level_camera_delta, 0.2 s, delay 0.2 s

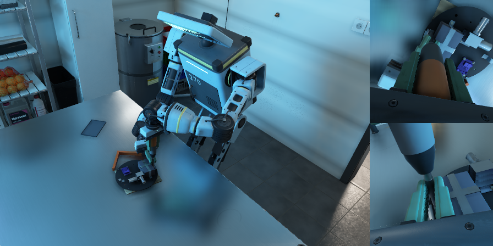R -108 1040 1069, 41 25 -88, -91 -1 -42, 10. L -104 943 1065, -1 100 -1, -74 -2 -67, 34. Base. Camera 1113, 3 60 80, 100 -5 0

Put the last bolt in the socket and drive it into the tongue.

R500500500501500500490 L501498501500506500466 B500500500
